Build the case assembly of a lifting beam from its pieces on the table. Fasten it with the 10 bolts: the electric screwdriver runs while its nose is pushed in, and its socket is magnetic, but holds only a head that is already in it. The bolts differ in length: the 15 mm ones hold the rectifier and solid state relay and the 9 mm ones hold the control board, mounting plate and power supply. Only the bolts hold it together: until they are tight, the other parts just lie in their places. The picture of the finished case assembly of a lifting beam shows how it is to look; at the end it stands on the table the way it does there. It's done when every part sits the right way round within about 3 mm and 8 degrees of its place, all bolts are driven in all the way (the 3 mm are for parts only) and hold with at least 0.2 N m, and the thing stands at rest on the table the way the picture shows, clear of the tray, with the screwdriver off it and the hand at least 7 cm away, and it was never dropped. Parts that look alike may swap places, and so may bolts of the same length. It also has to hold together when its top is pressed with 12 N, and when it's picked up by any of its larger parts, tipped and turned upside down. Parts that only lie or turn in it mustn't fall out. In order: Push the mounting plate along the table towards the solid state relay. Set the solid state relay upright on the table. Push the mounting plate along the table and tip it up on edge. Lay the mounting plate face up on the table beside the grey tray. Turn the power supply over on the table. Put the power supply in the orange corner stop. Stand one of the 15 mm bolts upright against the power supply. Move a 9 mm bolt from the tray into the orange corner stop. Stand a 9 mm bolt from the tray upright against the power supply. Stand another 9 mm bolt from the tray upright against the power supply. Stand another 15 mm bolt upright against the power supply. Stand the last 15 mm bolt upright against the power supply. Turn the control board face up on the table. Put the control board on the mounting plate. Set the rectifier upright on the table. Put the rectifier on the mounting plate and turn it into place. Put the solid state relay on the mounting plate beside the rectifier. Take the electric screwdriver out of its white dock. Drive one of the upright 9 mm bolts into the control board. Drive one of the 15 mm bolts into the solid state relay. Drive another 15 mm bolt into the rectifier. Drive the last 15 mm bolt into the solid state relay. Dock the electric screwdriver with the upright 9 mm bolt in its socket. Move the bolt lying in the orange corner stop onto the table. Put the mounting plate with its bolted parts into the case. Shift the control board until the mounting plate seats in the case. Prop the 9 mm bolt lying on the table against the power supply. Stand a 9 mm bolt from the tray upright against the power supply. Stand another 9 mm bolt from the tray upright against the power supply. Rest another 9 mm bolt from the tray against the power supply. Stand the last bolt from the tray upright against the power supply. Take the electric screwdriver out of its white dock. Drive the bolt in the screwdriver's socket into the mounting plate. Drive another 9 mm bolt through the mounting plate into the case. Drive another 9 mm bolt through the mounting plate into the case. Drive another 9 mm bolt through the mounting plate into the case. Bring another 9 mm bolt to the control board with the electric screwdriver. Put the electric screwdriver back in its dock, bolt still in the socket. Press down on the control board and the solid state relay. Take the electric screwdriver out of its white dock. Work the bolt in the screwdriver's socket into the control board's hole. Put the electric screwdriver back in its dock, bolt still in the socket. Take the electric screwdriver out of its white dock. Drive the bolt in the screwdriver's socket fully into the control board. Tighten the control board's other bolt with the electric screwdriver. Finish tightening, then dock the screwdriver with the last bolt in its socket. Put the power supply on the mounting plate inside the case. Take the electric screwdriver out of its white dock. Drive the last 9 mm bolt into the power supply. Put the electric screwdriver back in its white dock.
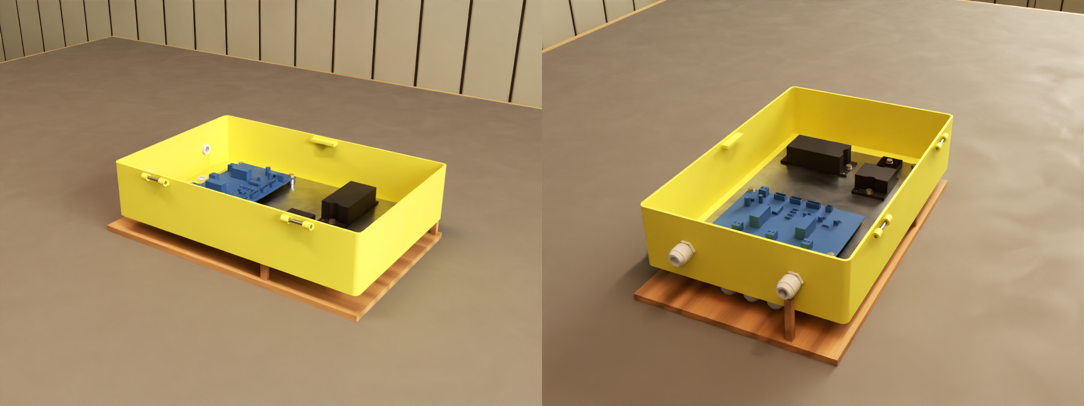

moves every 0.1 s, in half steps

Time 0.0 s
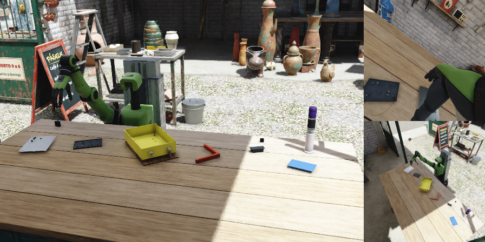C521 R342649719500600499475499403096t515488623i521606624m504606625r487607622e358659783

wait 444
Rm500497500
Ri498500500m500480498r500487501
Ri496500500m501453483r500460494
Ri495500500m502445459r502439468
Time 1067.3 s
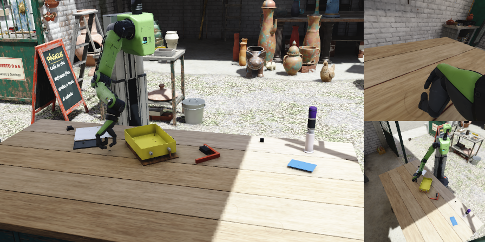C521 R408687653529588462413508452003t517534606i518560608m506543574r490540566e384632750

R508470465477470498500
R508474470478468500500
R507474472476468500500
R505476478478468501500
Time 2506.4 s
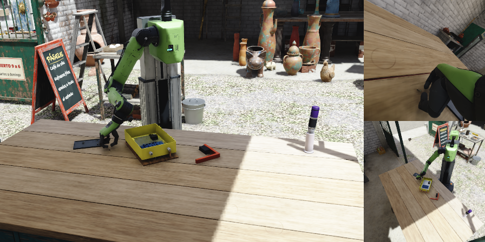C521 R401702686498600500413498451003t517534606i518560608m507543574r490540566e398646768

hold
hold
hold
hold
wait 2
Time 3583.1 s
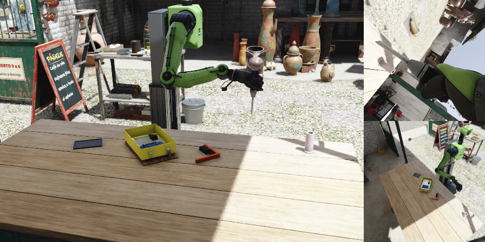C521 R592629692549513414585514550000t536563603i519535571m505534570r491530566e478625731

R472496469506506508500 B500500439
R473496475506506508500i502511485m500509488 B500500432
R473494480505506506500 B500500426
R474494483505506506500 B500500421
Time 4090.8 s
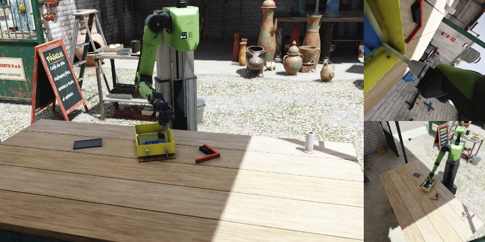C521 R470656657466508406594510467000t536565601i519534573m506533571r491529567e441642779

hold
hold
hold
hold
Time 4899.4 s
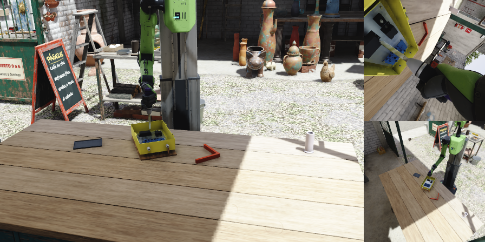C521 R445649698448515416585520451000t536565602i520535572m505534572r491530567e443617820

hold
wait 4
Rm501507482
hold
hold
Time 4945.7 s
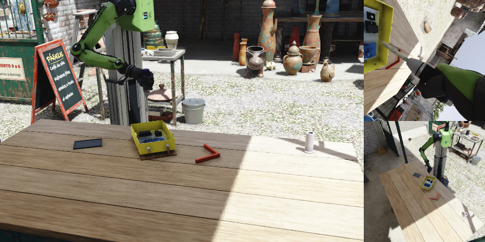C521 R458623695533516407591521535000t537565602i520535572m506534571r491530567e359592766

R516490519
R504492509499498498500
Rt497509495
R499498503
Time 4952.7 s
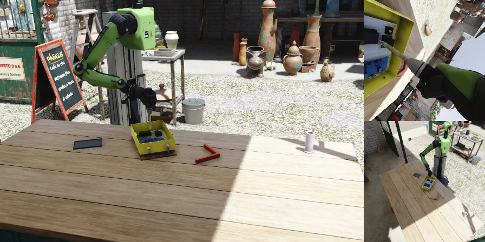C521 R459648697536514408590520538000t537565602i520535572m505534571r491530567e358619766

hold
Rm500508484
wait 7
Rm501508483
hold
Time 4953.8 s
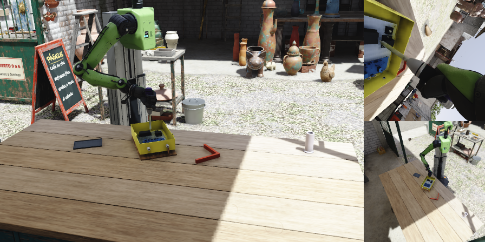C521 R459648697536514408590520538000t536565603i520535572m506534571r491530567e358619766

Rt497509493
hold
hold
hold
Ri501507481m500508484r499510484
Rt498508495
hold
Rt498508496
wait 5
Rm499508483
hold
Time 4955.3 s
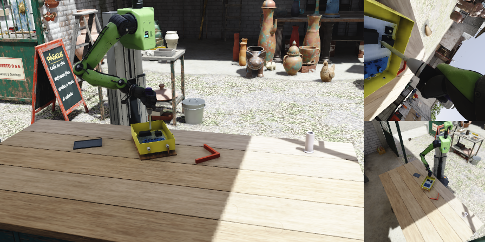C521 R459648697536514408590520538000t537565602i519535572m505534571r491530567e358619766

hold
Rt497509494
hold
hold
Ri502507481m500508484
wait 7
Rm501508484
hold
hold
hold
hold
hold
hold
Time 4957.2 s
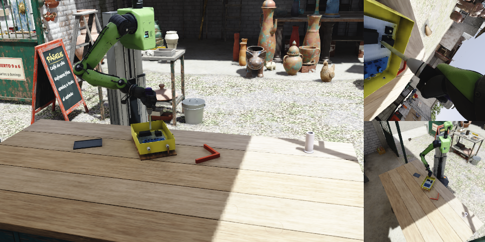C521 R459648697536514408590520538000t536565602i520535572m506534571r491530567e358619766

Rm500508483
hold
hold
hold
Ri501507481
hold
Rm499508484
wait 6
Rm500508484
hold
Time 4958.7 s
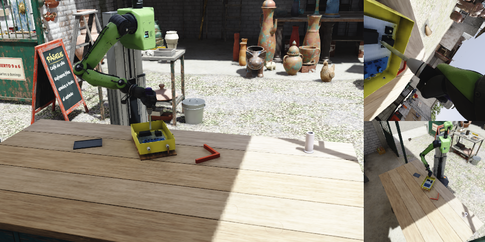C521 R459648697536514408590520538000t536565602i519535572m505534571r491530567e358619766

Ri502507481r500510483
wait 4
Rm501508483
hold
hold
Rr499510484
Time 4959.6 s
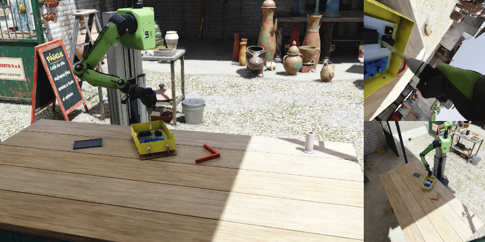C521 R459648697536514408590520538000t536565602i520535572m506534571r492530567e358619766

hold
hold
Rm500508484
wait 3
Rr498510483
hold
Rm499508484
Ri501507481
hold
hold
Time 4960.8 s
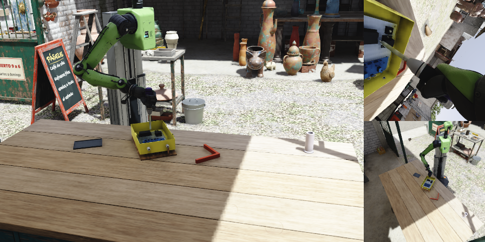C521 R459648697536514408590520538000t536565602i520535572m505534571r491530567e358619766

hold
Rr499510484
hold
hold
Rm500508483
hold
hold
Rr500510484
Rm501508484
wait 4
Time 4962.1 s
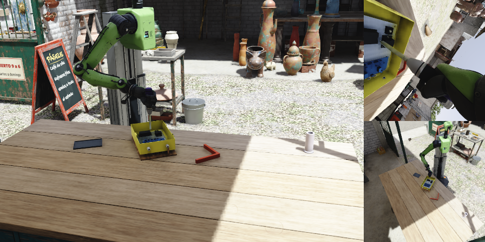C521 R459648697536514408590520538000t536565602i519535572m506534571r491530567e358619766

hold
hold
Rr499510483
Rm500508483
Ri502507482
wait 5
Rm499508484
hold
Rr498510483
hold
hold
hold
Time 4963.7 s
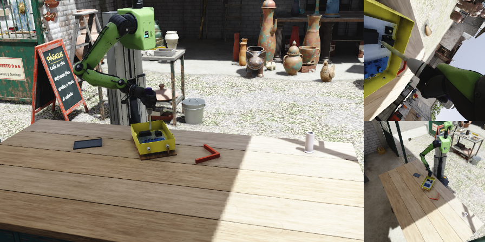C521 R459648697536514408590520538000t536565602i520535572m505534571r491530567e358619766

hold
Rm500508484
Rr499510484
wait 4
Rm501508484
Rr500510483
hold
hold
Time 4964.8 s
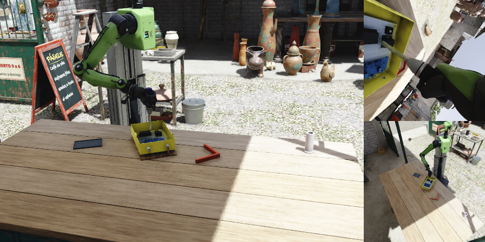C521 R459648697536514408590520538000t536565602i520535572m506534571r491530567e358619766

Ri501507481
hold
hold
Rm500508483
hold
Rr499510483
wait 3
Rm499508484
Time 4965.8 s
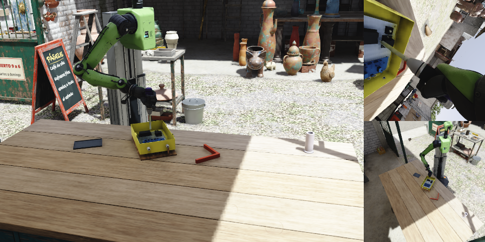C521 R459648697536514408590520538000t536565602i520535572m506534571r491530567e358619766

hold
hold
hold
Rr498510484
hold
Rm500508484
Ri502507481
hold
Rr499510484
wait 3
Rm501508484
Rr500510483
hold
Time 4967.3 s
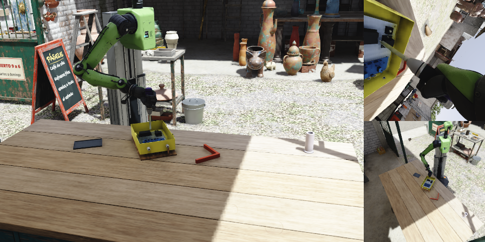C521 R459648697536514408590520538000t536565602i520535572m506534571r491530567e358619766

hold
hold
hold
hold
Rm500508484
hold
Rr499510483
hold
hold
hold
Rm499508483
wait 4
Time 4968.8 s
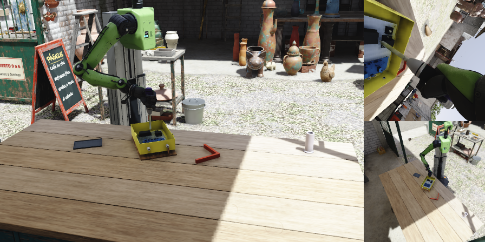C521 R459648697536514408590520538000t536565602i520535572m505534571r491530567e358619766

Rr498510484
hold
Rm500508484
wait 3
Rr499510484
hold
Ri501507482
hold
R498494501m501508484
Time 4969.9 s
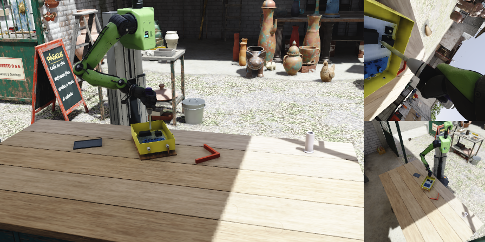C521 R459648697536514408590520538000t536565602i519535572m505534571r491530567e358619766

R501486502502496499500r500510483
R502474504502494499500
R503462505501488502500
R504452505501482502500
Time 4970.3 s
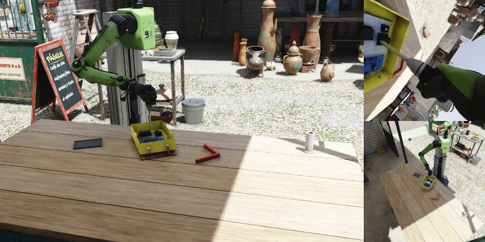C521 R460643697541514410588520544000t536565602i519535572m506534571r491530567e356614762

R507450506500476500500
R508450507502470499500i502507482
R509454509503468501500m500508484
R510458511501468502500
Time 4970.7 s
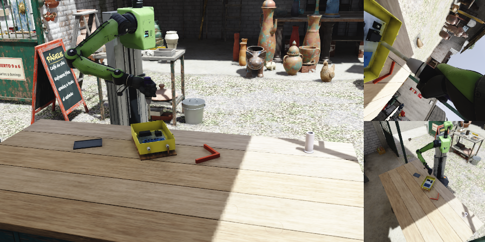C521 R462633699559515421577520561000t536565602i520535572m506534571r491530567e353597751

R510466511501470502500
R508470507500474500500r499510484
R504476505500478500500
R504482505500484500500
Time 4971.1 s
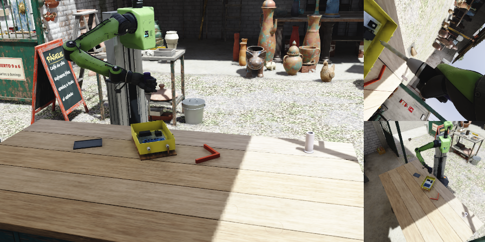C521 R464628701572514433565520574000t536565602i520535572m506534571r491530567e353586744

R502490504m499508484
hold
R500498500501500502500
R500498500
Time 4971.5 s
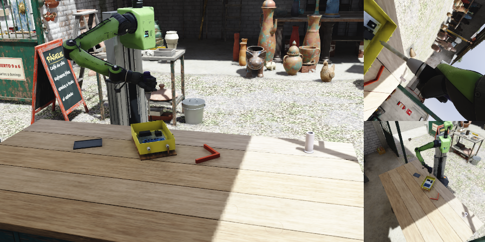C521 R464627701574514434563520575000t536565602i520535572m505534571r491530567e353584743

hold
Rr498510483
R502498504m500508484 B500500503
R506494508501498502500 B500500513
R512488516501496502500 B500500529
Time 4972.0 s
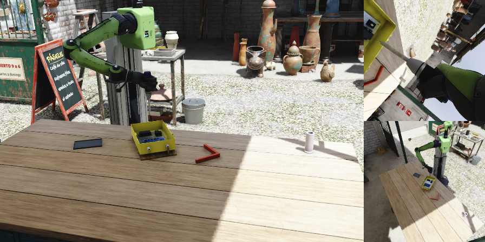C521 R465627702574514434563520575000t536565602i520535572m505534571r491530567e355584742

R520480528501492502500 B500500546
R523474535501490502500r499510484 B500500559
R520474537501490502500 B500500568
R513480532500492500500 B500500573
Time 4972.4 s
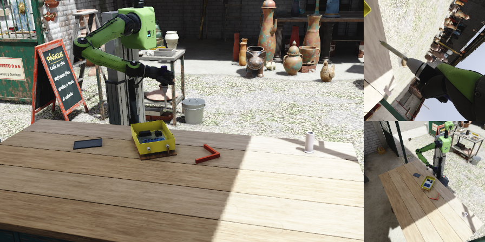C521 R491622717587514453544520587000t536565602i520535572m505534571r491530567e373580731

R505486524500494500500 B500500574
R502492513 B500500570
R500498500 B500500561
R498506487501502502500 B500500550
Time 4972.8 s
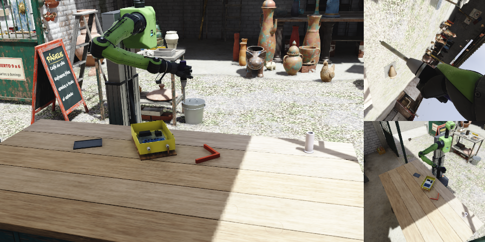C521 R516621737595514474523520595000t536565602i520535572m505534571r491530567e398579723

R496512478501506502500m501508484 B500500535
R494518468501510502500r500510484 B500500519
R493522461501510502500 B502500505
R493522461501510502500 B508500499
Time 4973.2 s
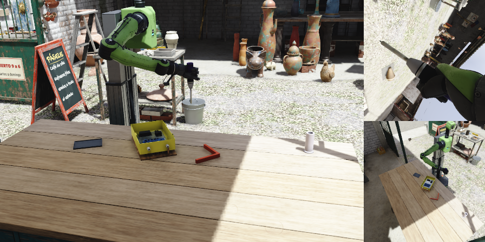C521 R523624737596514475522520595000t536565602i520535572m506534571r491530567e405582722

R495516471 B517500499
R504510485501504502500m500508484 B527500500
R507506492 B536500500
B543500500
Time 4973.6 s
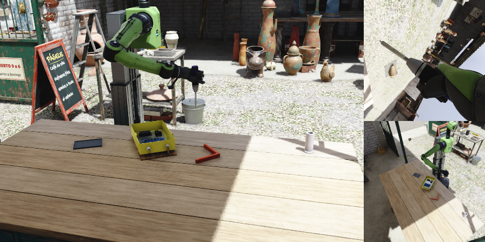C521 R532627730595514472526520595000t536565602i520535572m506534571r491530567e414584720

Rr499510484 B550500500
B556500500
B562500500
B567500500
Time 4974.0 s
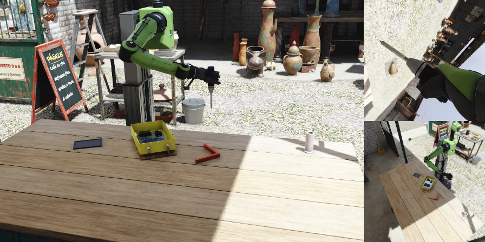C521 R553627724595514471526520595000t536565602i520535572m506534571r491530567e436584714

B571500500
Rm499508484 B573500500
B574500501
R499498503 B574500501
